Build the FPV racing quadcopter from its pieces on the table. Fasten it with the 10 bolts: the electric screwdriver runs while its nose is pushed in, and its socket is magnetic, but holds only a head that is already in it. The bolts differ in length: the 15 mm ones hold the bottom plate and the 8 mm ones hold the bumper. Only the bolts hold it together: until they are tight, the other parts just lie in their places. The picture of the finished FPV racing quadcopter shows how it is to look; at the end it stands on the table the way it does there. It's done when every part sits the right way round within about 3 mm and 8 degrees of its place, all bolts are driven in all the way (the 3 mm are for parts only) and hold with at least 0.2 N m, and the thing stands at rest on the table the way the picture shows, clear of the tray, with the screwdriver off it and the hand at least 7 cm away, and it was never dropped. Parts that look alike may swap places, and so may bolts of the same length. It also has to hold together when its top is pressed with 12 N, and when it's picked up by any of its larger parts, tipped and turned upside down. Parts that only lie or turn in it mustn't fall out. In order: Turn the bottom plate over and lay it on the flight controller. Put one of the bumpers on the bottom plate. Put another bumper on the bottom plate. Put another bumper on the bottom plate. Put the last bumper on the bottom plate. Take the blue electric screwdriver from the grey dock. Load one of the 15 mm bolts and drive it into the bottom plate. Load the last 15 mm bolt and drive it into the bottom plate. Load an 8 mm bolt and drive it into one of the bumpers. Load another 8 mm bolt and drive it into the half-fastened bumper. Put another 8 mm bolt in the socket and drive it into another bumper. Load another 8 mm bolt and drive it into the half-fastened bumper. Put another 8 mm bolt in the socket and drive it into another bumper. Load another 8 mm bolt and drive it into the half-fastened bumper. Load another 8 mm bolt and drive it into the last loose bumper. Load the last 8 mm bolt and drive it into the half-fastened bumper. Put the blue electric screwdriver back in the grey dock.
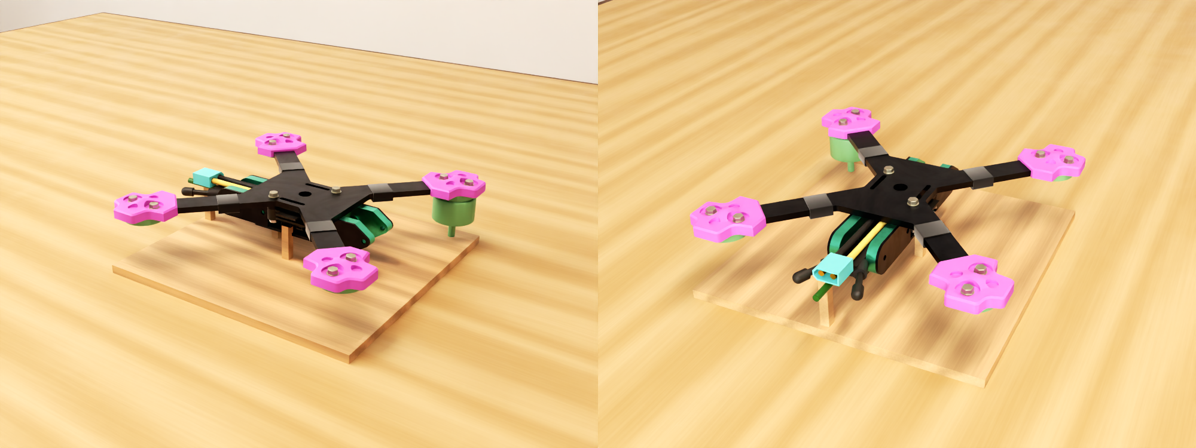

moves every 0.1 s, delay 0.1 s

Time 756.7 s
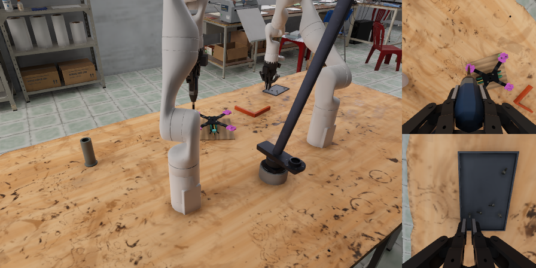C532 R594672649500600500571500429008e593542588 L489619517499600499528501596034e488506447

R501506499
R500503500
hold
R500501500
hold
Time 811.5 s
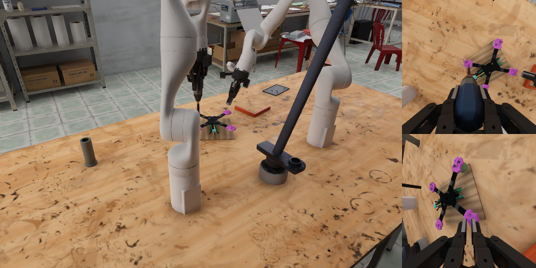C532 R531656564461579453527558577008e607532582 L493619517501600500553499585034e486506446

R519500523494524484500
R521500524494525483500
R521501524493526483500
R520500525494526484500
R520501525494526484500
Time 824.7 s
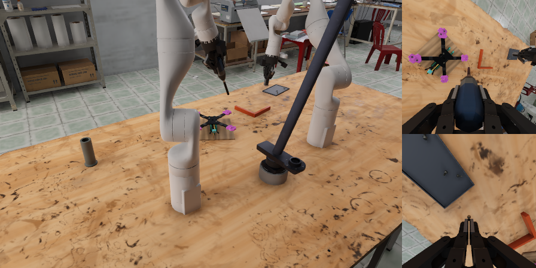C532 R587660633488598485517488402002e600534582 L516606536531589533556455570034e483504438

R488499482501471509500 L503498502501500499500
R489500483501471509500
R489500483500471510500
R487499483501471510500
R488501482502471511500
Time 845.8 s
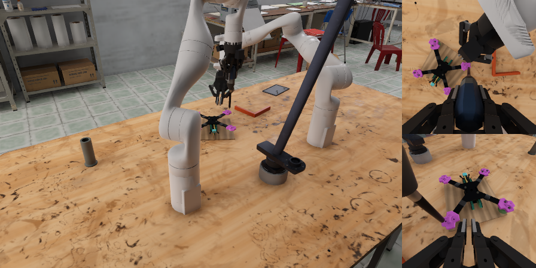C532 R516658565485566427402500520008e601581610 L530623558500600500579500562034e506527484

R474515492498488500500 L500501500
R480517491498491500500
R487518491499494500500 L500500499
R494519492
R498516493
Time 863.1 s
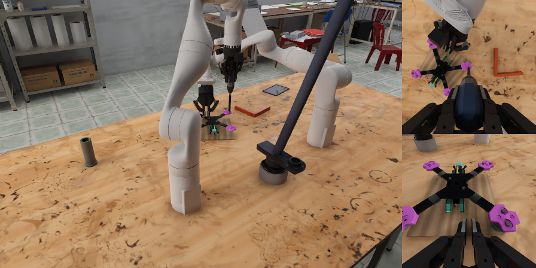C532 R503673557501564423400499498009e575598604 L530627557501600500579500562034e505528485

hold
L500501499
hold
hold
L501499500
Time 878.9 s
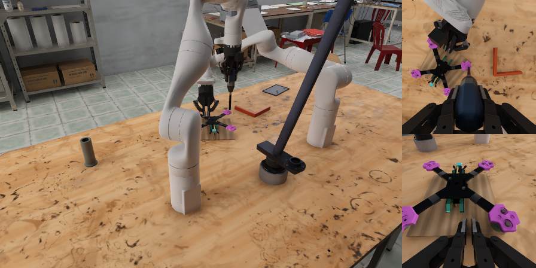C532 R502673557501563423400500498009e575598604 L530625557501600500579499562034e505527484

R500490506 L499488500
R500484508 L499489501
R501480510500500499500 L500493500
R502478513501502498500 L500497500
R503476515501504495500 L500497500
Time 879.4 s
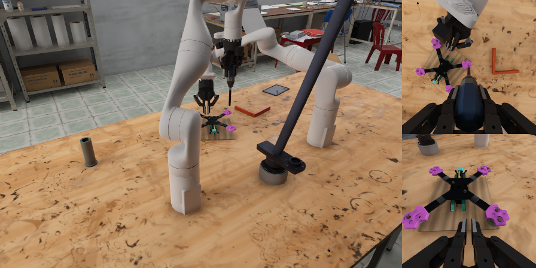C532 R503666561501564423400500499008e575595604 L529620557501600500579500562034e505527484

R507480516502507491500
R511484516502511488500e509485501 L500498500
R515489516503514485500
R518493517504517482500
R519494516505519480500
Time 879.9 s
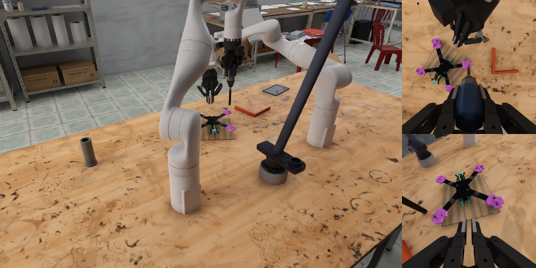C532 R508657570500567426404520518008e579586604 L529620557501600500579500562034e505527484

R521497516505521478500
R522498516505522478500
R522499516505523478500
R522499518505524479500
R521500516505524479500
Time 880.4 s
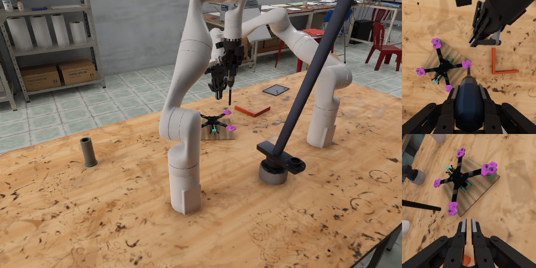C532 R519656579500574433434551556008e587573604 L530620557501600500579500562034e505527484

R521500517505524480500e512481496
R520500517505523481500
R520500518505523482500
R521500518505524482500
R523500519505525481500
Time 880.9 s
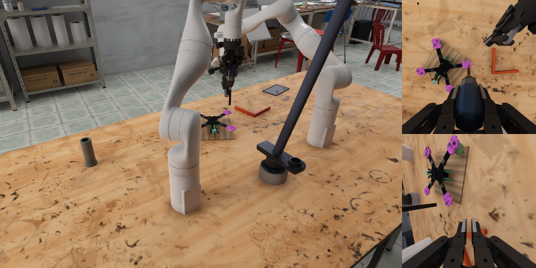C532 R530656588500580440486559579008e593562601 L530620557501600500579500562034e505527484

R522499517505526482500
R521499516506526482500
R523499517506527483500
R521500516505526484500
R522500516505525485500
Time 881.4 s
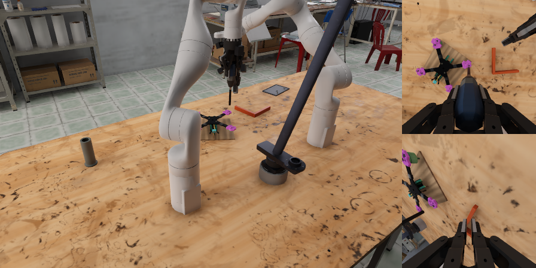C532 R542656597500586448544547577008e597552596 L530620557501600500579500562034e505527484

R520500515505525485500
R521499517505527485500e506486492
R521499517505528486500
R522499517506528486500
R521500516505528487500
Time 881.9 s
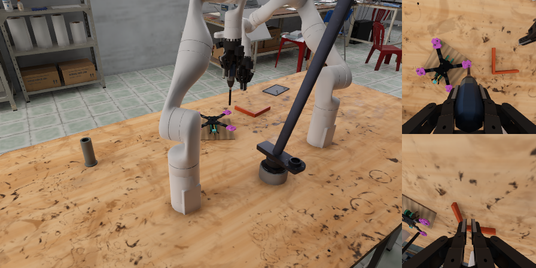C532 R553656606500590457585523547008e600545592 L529620557501600500579500562034e505527484

R520501516505527488500
R522502516505527488500
R521500517505528488500
R523500517505529489500
R523499516505530490500
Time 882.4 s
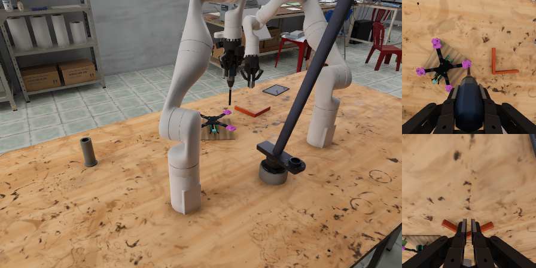C532 R565656615500594465600499498008e600539588 L530620557501600500579500562034e505527484

R523500516506530490500
R522499517506530490500
R520500517505529491500
R520500517505529492500
R521501516505529493500
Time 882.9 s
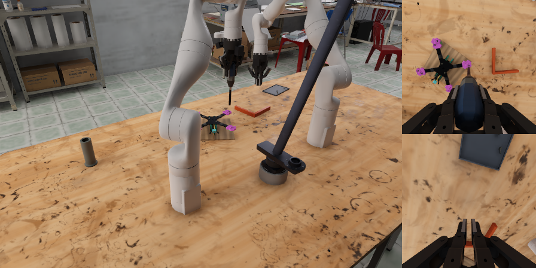C532 R576656624500597475582486444008e600535584 L530620557501600500579500562034e505527484

R522500517505530493500
R523501517505530493500e502498498
R521501517505531494500
R522503517505531494500
R522505516505531495500
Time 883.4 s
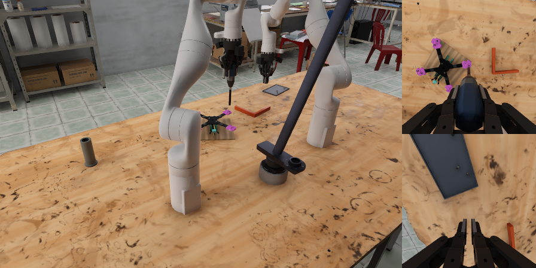C532 R587657634500599484536485408008e600534582 L529620557501600500579500562034e505527484

R519507515505530496500
R519507515505529497500
R518509515505529497500
R520511516505530497500
R517513514505528498500
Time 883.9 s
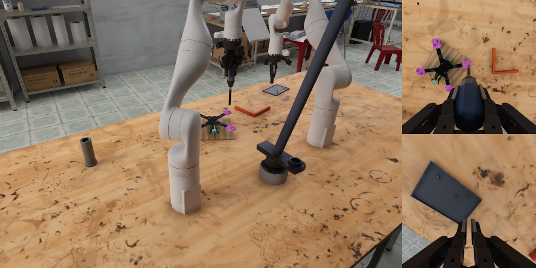C532 R598661642500600493481493402008e599535583 L529620557501600500579500562034e505527484

R516512513505524499500
R512512509504519499500
R510513506502514499500
R505511504502509500500
R503509502501505500500
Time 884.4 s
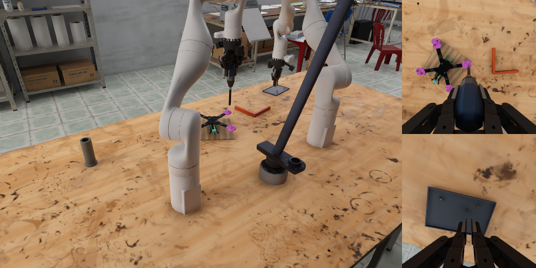C532 R605668648500600499446499416008e597539586 L530620557501600500579500562034e505527484

R502507501
R500506500
R500503501
hold
R500500500
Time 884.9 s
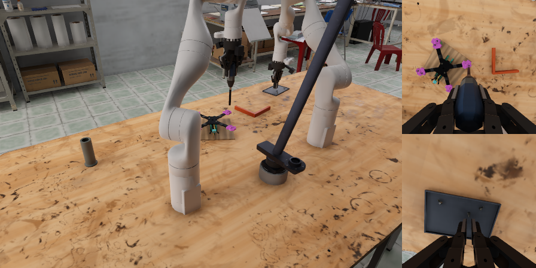C532 R605671648500600499444499417008e597541588 L530620557501600500579500562034e505527484

hold
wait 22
R500501500
R500502500
R500505500500499500500
R499507501
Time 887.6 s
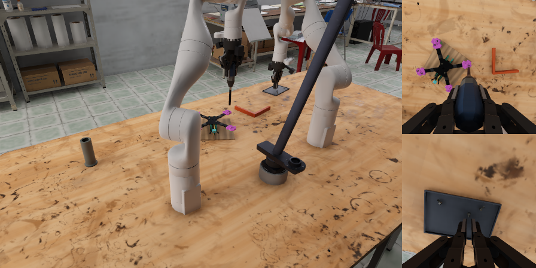C532 R605671648500600500444500417008e597541588 L529620557501600500579500562034e505527484

R499508500
R499507500
R500505500
R500503500
hold
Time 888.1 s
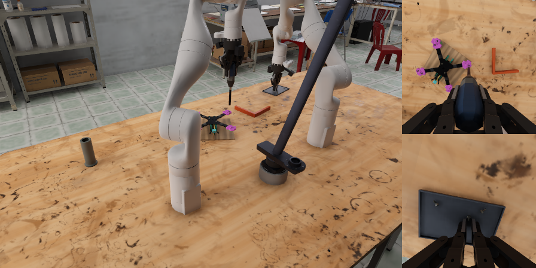C532 R605675648500600499445500417008e597543590 L530620557501600500579500562034e505527484

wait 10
R500500500500499500492
hold
hold
hold
hold
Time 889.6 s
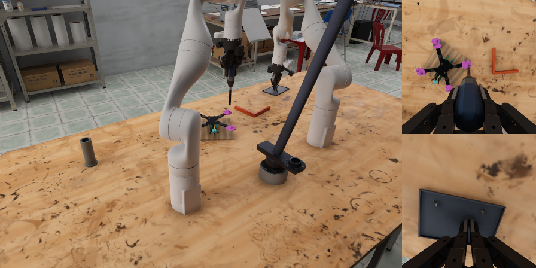C532 R605675648500600500445500416002e597543590 L530620557501600500579500562034e505527484

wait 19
R500497500
R500494500
R499489500500499500500
R498487498499496501500 L500498499501500499500
R496485495499491501500 L498496495502499498500
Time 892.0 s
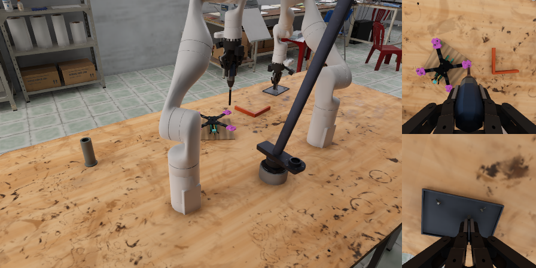C532 R605672648500600500446500416002e597541589 L529620557501600500579500562034e505527484

R495484493499487502500 L495493492504497496500
R493485490498483503500 L492490487506496494500
R493487488497479503500 L489487483508495492500
R490489486497476504500 L487483478510493489500
R487491484497473505500e516491496 L484480476511492487500
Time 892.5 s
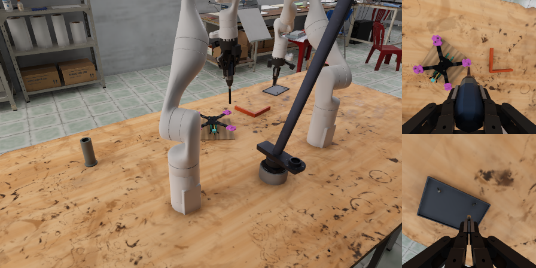C532 R602665644497600496470495405002e601536585 L527616552509599509575487565034e498517472

R486492483497471506500 L484481476511493487500
R486494482498469507500 L485482478510494489500
R486496482499470507500 L487486481507495490500
R486496482499471508500 L490488485506496492500
R486498482499471508500 L493492489504497494500
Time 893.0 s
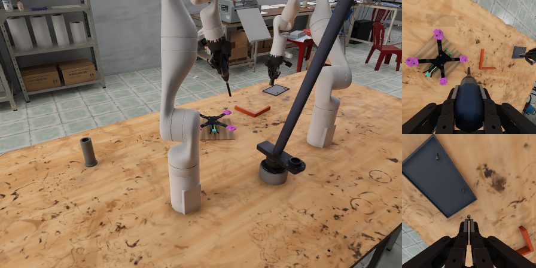C532 R595661635490599489524492403002e609532583 L519608540527592529561460569034e486505445

R487499482499471508500 L495493493503498496500
R486500483499471509500 L496496497
R486500483500472509500
R486501482500472510500 L500500499
R485500481501472510500
